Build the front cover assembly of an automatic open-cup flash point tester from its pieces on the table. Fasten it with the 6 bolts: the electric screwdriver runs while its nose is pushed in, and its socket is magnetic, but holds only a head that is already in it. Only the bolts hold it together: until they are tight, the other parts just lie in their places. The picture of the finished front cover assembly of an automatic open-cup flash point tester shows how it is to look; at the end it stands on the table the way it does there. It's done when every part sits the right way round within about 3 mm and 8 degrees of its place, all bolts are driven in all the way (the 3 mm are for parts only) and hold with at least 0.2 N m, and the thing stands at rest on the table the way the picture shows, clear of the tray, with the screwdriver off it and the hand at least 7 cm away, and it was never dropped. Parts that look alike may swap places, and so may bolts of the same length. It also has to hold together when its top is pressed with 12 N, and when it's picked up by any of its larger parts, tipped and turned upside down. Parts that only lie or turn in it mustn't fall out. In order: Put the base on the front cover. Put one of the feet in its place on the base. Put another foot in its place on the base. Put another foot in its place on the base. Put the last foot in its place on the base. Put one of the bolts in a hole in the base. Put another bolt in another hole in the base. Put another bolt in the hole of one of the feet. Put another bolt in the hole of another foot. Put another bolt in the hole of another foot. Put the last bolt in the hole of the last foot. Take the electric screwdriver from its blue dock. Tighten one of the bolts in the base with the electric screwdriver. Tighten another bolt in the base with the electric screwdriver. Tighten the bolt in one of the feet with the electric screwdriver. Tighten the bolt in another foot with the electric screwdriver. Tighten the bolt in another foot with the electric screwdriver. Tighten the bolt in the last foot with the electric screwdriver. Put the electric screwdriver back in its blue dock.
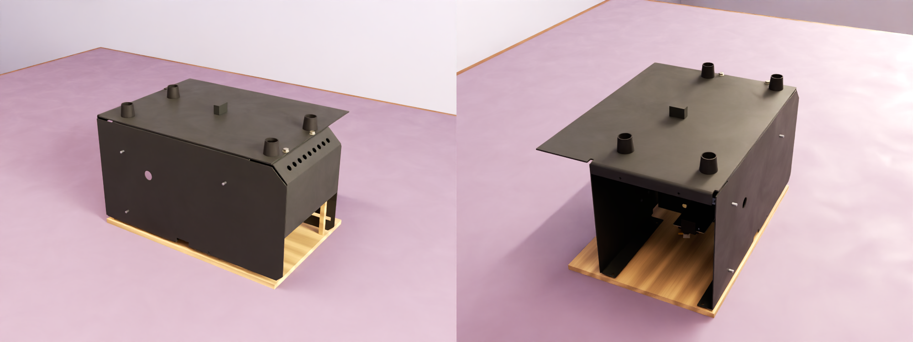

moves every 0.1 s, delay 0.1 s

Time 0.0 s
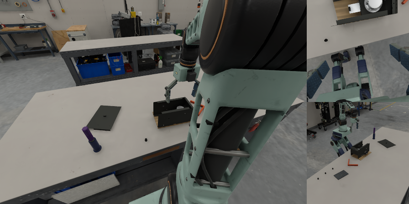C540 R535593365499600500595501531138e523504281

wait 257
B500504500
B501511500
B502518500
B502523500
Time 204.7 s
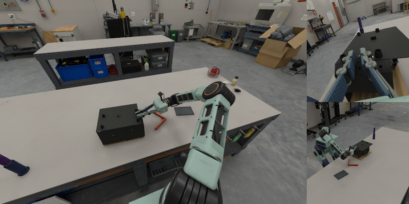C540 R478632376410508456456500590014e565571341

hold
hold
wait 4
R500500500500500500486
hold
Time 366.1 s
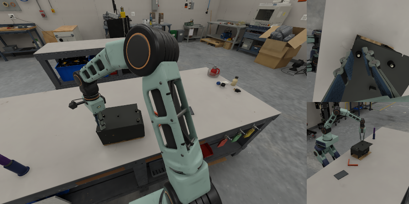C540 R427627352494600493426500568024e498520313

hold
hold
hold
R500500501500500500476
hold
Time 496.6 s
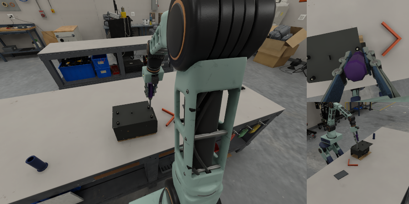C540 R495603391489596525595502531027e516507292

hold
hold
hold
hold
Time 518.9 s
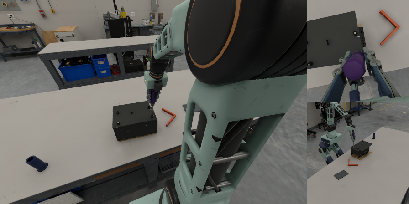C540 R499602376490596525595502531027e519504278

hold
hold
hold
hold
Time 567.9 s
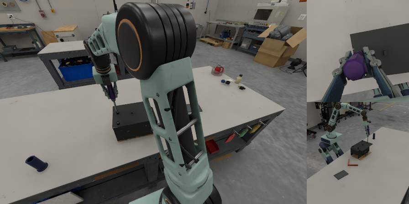C540 R441598382491596525595501531027e499511297

R494501496
R496504497
R499506499
R500507499
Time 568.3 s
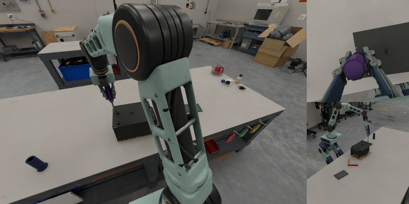C540 R438599380491596525595501531027e498512296

R500506500
R500503500
hold
hold
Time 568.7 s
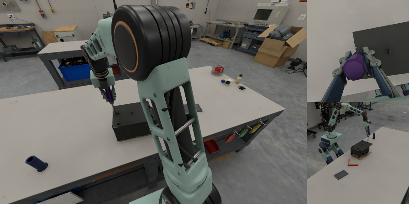C540 R438602380491596525595501531027e497512297

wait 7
R501499500
hold
R502499499
hold
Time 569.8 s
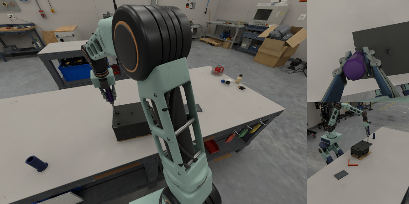C540 R439602380491596525595501531027e498512297

R502499499
R502499500
hold
R501499500
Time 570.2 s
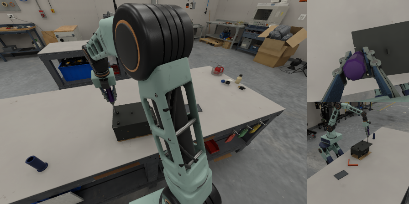C540 R439602380491596525595501531027e498512296

hold
hold
hold
hold
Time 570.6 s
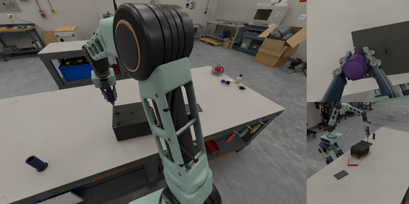C540 R440602380491596525595501531027e498511296

hold
hold
hold
hold
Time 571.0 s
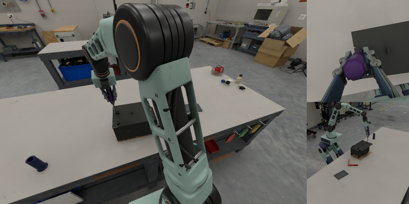C540 R440602380491596525595501531027e498511296

hold
hold
hold
hold
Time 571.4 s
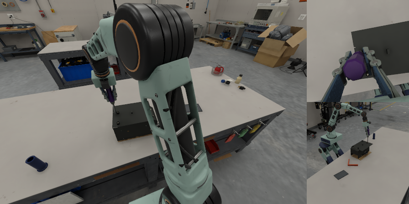C540 R440602380491596525595501531027e498511296

hold
hold
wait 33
R500498500
R499495500
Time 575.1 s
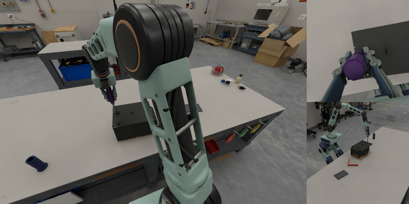C540 R440602380491596525595501531027e498511296

R498492500
R498488499
R501488500
R504492502
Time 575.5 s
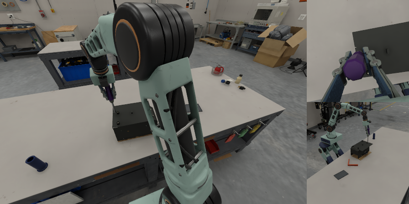C540 R439598380491596525595501531027e498511296

R507497504
R507499505
R506499505
hold
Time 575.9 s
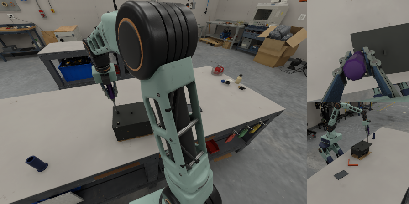C540 R441597382491596525595501531027e499511296

hold
hold
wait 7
R501500499
R502501498
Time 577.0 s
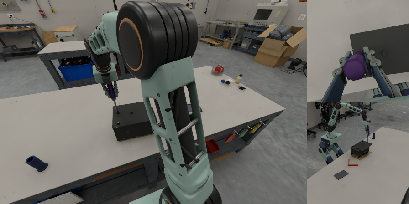C540 R442597382491596525595501531027e499511296

R502502497
R502503497
R501503498
R501503499
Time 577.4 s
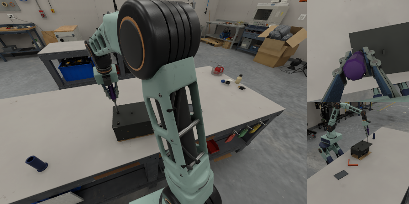C540 R443599381491596525595501531027e500511296

hold
R500502499
R500502499
R500503499
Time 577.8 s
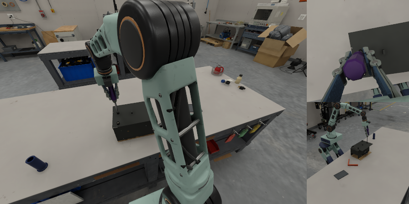C540 R443600381491596525595501531027e500511296

R500499500
hold
hold
hold
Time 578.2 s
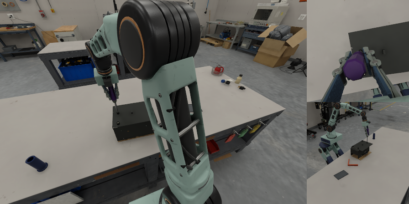C540 R443600381491596525595501531027e500511296

hold
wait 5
R500500499
hold
R500500500
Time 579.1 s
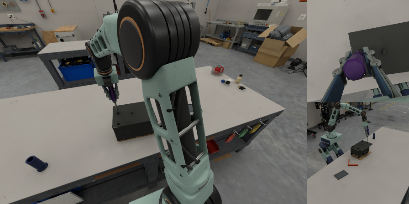C540 R443600381491596525595501531027e500511296

hold
hold
R499499500
hold
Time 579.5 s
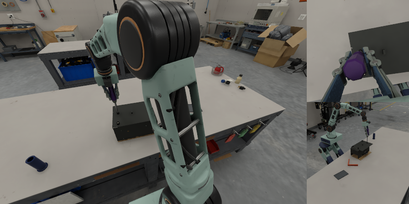C540 R443600381491596525595501531027e500511296

hold
hold
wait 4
R500501500
R500504500
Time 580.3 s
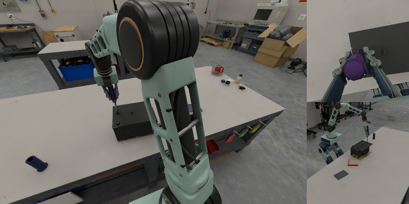C540 R442600381491596525595501531027e500511296

R500505500
R500506500
hold
R500505500
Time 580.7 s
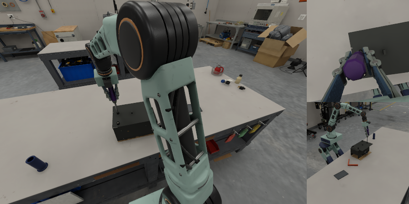C540 R442601381491596525595500531027e499511296

hold
hold
R500505500
hold
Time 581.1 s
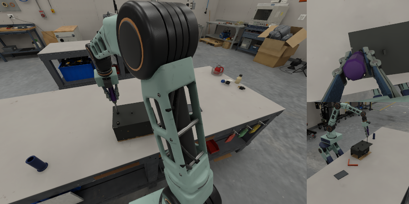C540 R442601381491596525595501531027e499511296

hold
R499505501
hold
R500505500
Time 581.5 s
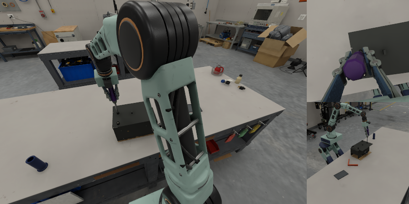C540 R442601381491596525595501531027e499511296

R500505500
hold
hold
hold
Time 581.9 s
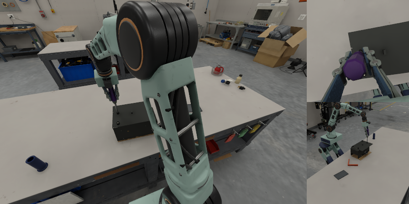C540 R442602381491596525595500531027e499511296

hold
hold
hold
hold
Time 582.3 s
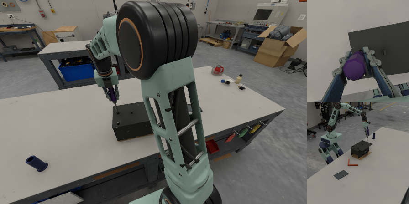C540 R442602381491596525595500531027e499511296

R500505500
hold
R500505500
hold
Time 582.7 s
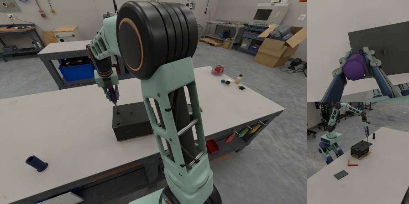C540 R442602381491596525595501531027e499511296

hold
R499506500
hold
hold
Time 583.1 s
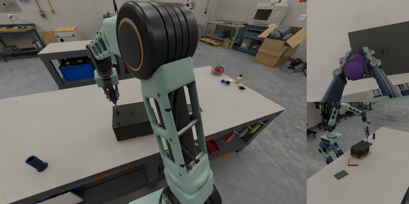C540 R442602381491596526595500531027e499511296

hold
hold
R500505500
R500506500
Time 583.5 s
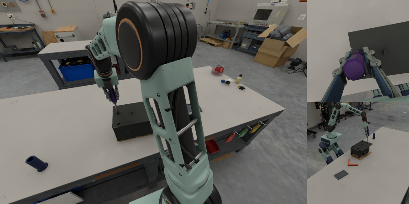C540 R442602381491596526595500531027e499511297

hold
hold
hold
hold
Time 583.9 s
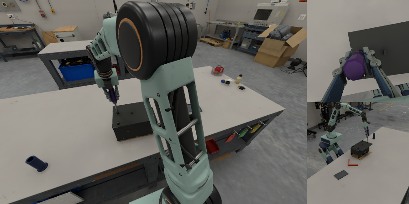C540 R442602381491596526595500531027e499511297

hold
hold
R500506500
hold
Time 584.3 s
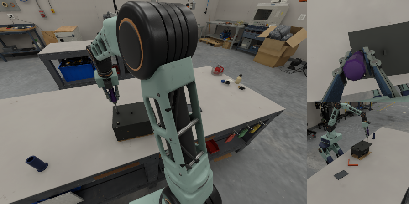C540 R442602381491596526595501531027e499511297

hold
hold
hold
hold
hold
hold
R500506500
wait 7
R500503500
R500497501
R499489501
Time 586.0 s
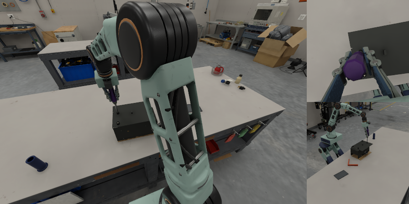C540 R442602381491596526595501531027e499511296

R499482501
R501477494
R505485482
R508492470
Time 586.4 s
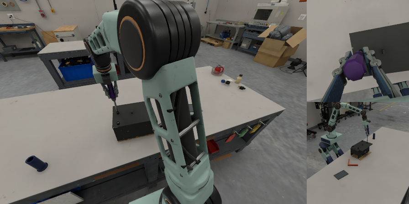C540 R443596380491596525595501531027e500510295

R511494462
R511498463
R508504471
R505509482
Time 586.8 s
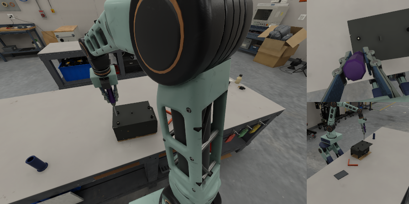C540 R446594366491596526595501531027e507506283

R503510492
R501508498
hold
hold
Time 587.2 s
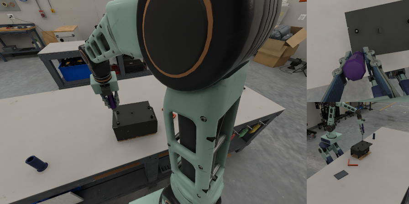C540 R448598361491596525595501531027e509505280

hold
hold
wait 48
R501499498
R502499494
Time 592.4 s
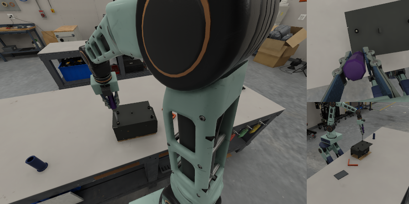C540 R448598361491596525595501531027e509505280

R502499491
R503500489
R503502490
R502504493
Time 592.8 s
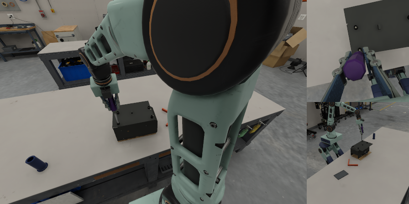C540 R449598357491596526595501531027e511504278

R501506496
R500506498
R500506499
R499507500
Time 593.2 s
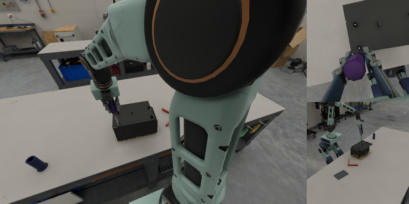C540 R449601356491596525595501531027e511504277

R499505500
hold
hold
hold
hold
